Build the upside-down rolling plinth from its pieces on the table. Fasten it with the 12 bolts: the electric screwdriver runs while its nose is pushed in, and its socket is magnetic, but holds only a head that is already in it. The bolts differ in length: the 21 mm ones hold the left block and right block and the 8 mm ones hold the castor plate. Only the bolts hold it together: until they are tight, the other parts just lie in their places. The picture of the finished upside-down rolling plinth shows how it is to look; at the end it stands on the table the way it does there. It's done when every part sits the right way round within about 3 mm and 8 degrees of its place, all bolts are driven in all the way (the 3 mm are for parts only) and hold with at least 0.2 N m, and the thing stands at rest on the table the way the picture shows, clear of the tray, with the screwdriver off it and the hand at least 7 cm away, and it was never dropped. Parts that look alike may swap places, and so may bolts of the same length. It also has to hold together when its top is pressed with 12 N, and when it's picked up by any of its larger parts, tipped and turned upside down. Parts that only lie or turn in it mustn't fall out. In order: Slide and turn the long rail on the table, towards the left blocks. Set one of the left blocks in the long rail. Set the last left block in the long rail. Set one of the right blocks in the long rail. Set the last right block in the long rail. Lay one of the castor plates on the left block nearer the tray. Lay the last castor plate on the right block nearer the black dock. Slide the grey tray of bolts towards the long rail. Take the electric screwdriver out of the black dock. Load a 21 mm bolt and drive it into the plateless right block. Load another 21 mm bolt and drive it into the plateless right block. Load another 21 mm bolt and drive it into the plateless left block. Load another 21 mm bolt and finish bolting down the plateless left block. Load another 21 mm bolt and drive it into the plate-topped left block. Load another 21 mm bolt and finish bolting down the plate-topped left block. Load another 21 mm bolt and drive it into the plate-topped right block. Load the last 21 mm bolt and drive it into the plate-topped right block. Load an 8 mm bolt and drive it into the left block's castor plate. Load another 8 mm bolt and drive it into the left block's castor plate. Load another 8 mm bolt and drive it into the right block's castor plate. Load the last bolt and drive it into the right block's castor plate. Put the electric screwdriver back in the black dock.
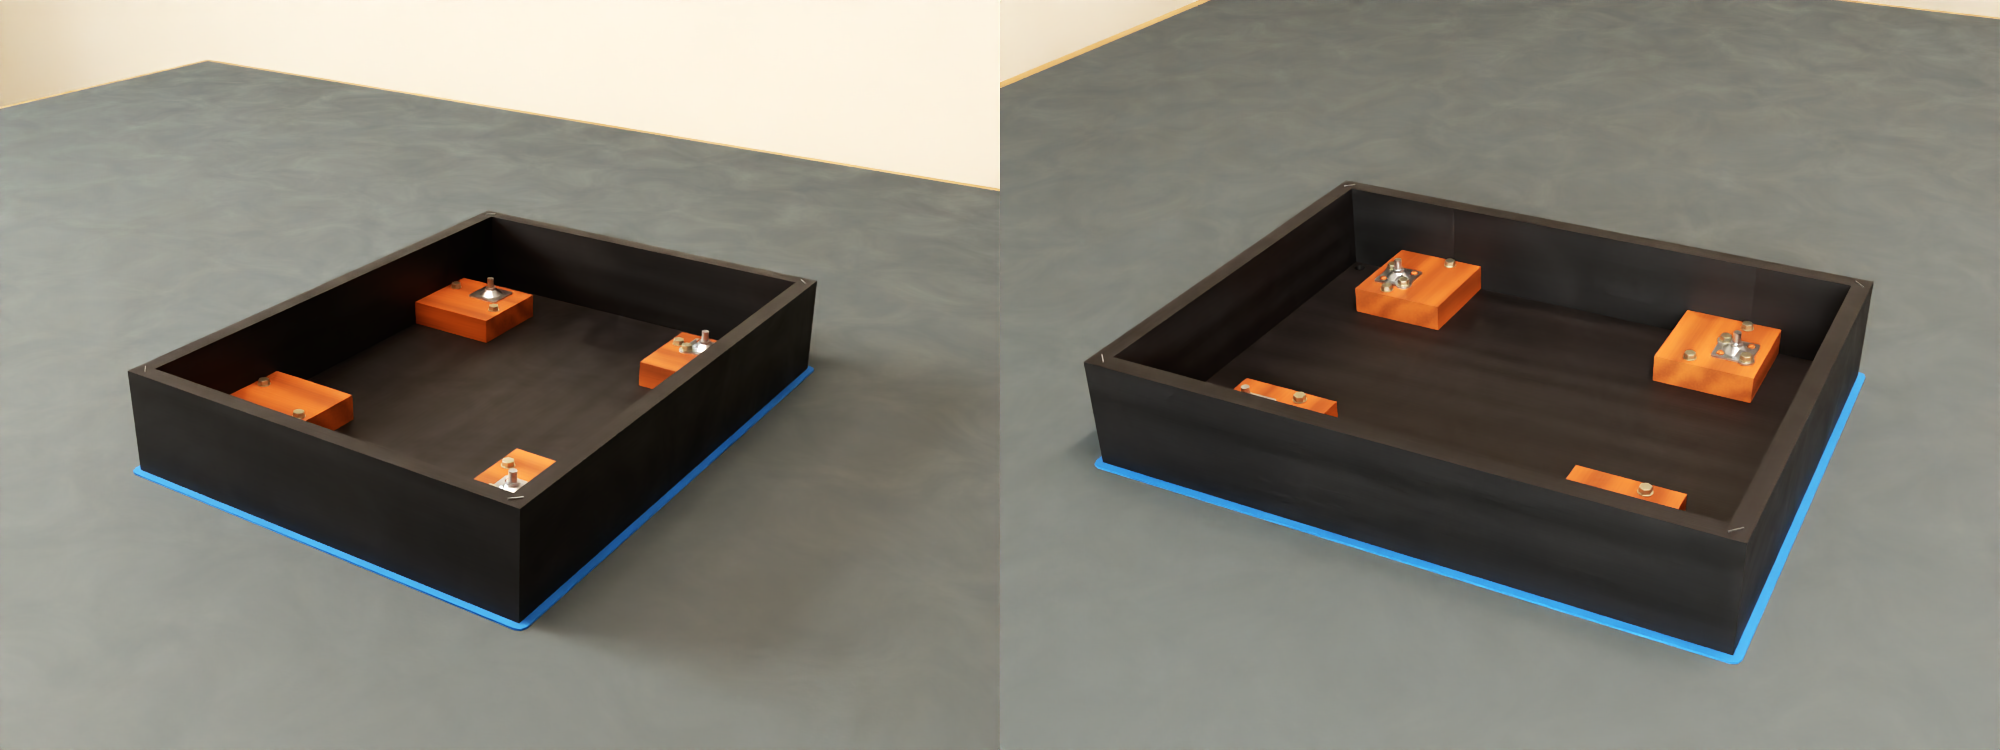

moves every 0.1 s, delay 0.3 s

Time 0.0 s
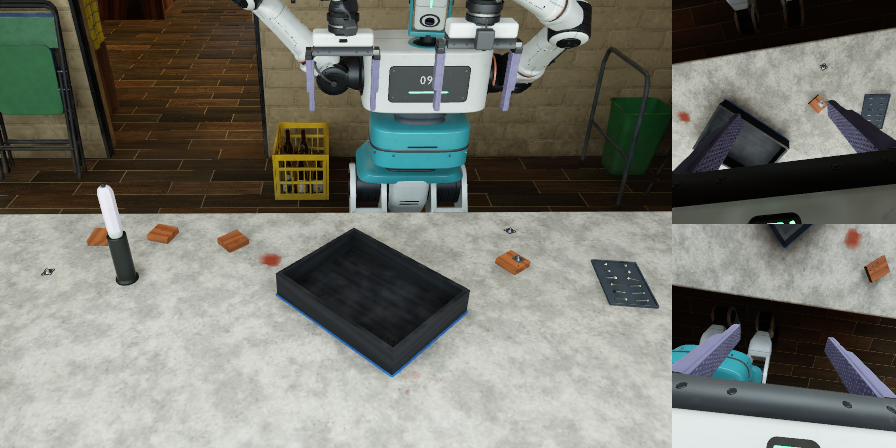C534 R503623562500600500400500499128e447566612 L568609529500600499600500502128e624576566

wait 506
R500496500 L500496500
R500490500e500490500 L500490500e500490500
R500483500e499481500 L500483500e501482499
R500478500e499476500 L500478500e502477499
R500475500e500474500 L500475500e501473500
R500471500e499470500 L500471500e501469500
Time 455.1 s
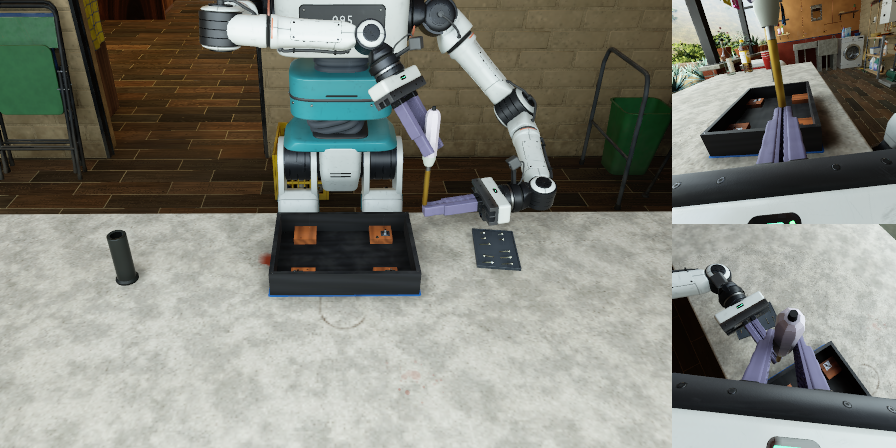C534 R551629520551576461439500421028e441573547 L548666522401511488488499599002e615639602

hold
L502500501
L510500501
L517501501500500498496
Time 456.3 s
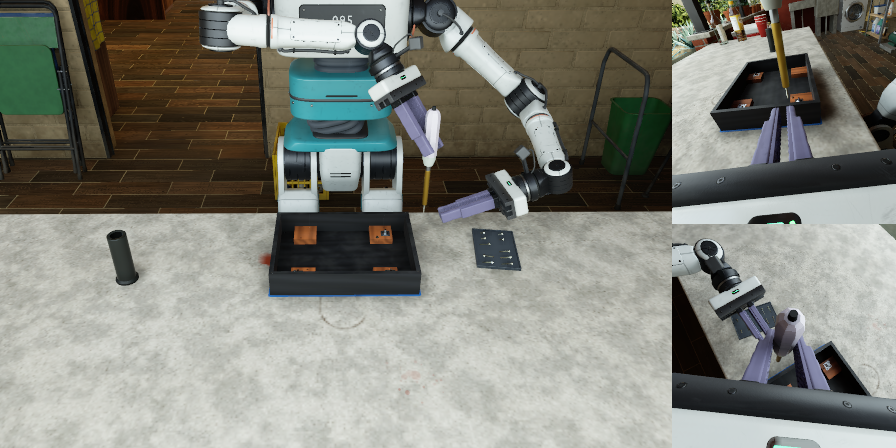C534 R551629520551576461439500421028e441573547 L559669520407535490490502599010e621631601

R475503508501515500500 L514507493500501481500
R472504508500516500500 L514508494500502481500
R471504509500516500500 L514507495500502481500
R473507509500515500500 L515506495501501481500
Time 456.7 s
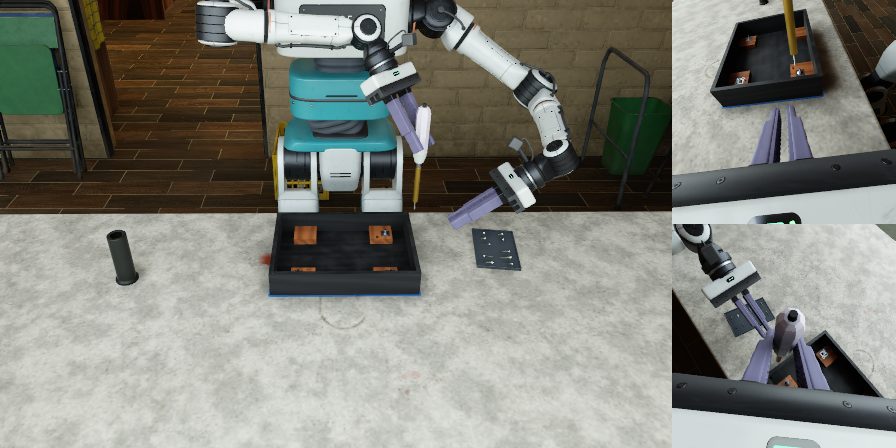C534 R543628523544577454427500431028e438570547 L565673517423564491492504600010e625623597

R480516508500511500500 L515506495501502482500
R488525508500507500500 L515506494501502482500
R495525506 L515506494501502481500
R499518504500501501500 L516505495501502481500
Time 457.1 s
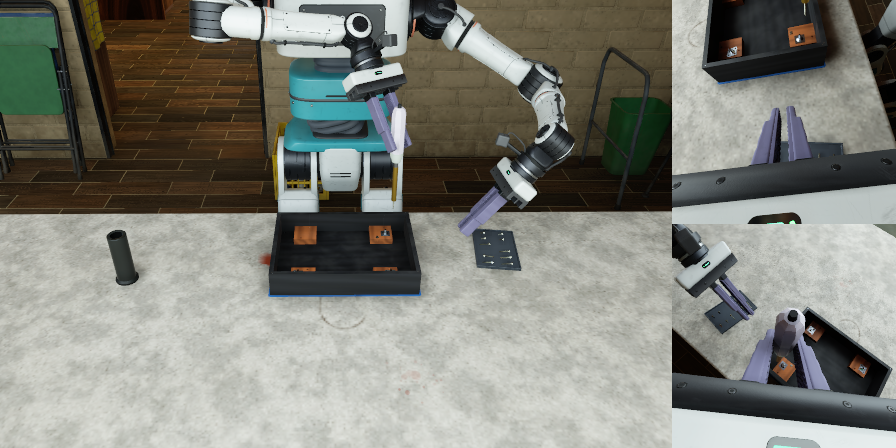C534 R532630526534577445415501448028e436569548 L571676515442581493496505600010e625620593

R500512503 L516505495501502481500
R500508501 L516505495501502482500
R500505501 L515504495502503483500
R500503501 L514504495502502484500
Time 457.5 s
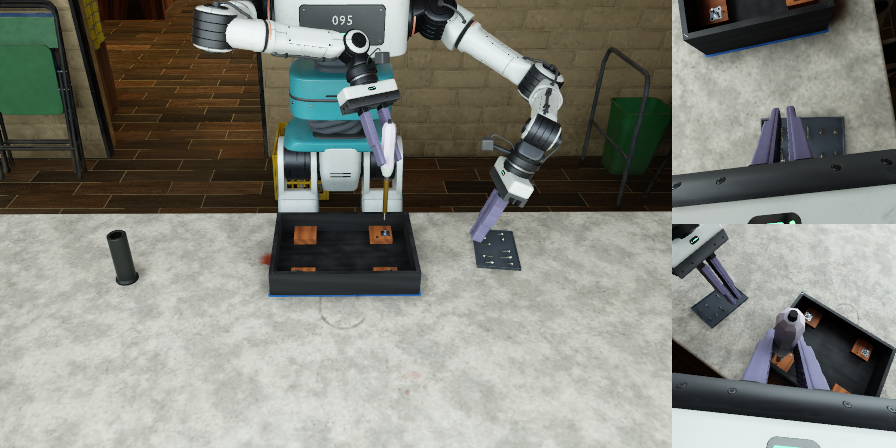C534 R529640528530577443411500454028e438574547 L577678512467594496500504600010e623617587

L511507496501501487500
R500500500 L508510497500501491500e494498493
L504511499500501495500
L501510499
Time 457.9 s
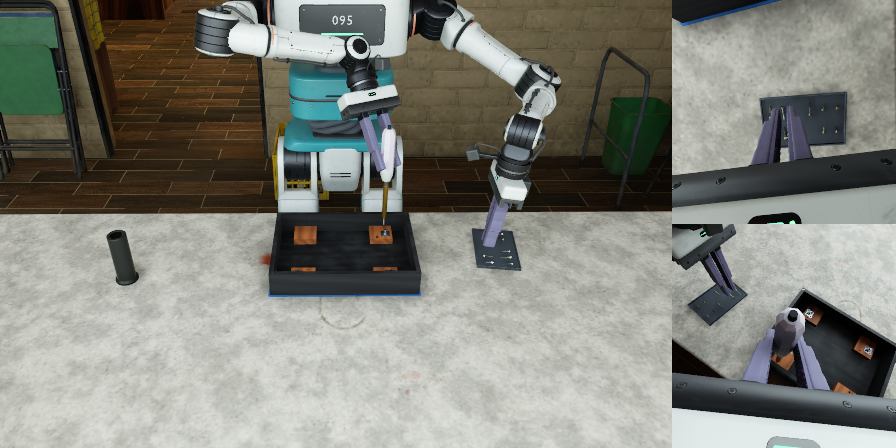C534 R529643529530577443411500454028e438576546 L584681510493600500504501600010e619616580

L499508500
L500504500
L500502500
hold
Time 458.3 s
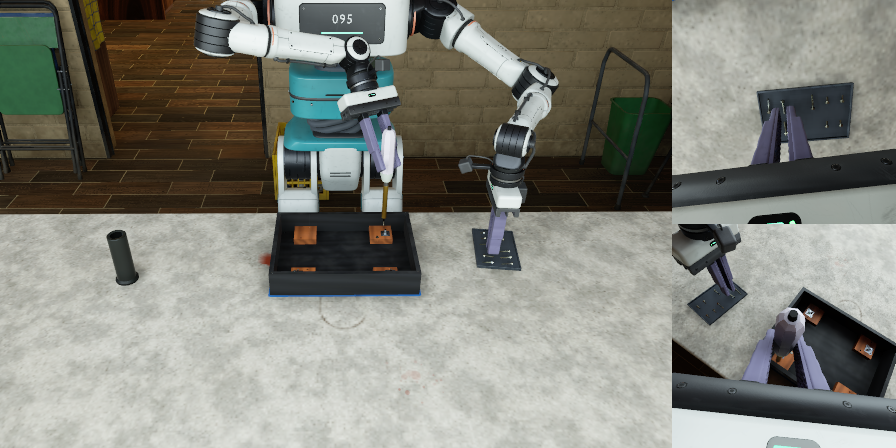C534 R529644528530577443411500454028e438575546 L586685509501600500505500600010e617616578

hold
hold
hold
hold
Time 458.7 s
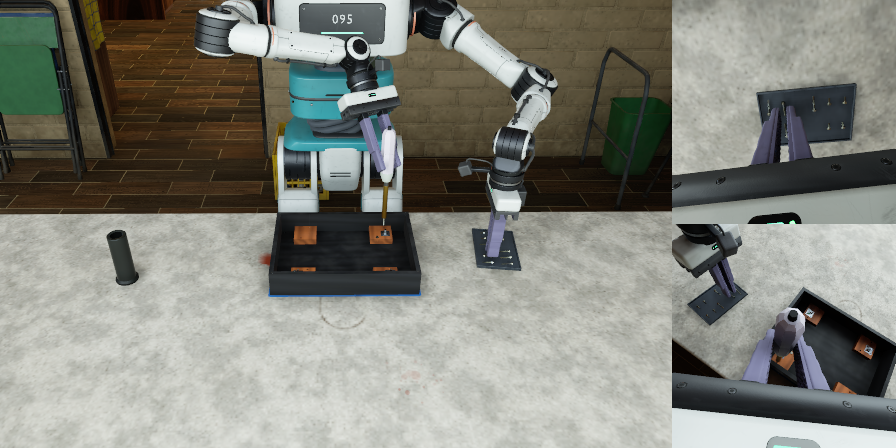C534 R529643528530577443411500454028e438575546 L586686509501600500506500600010e617617578

hold
hold
hold
hold
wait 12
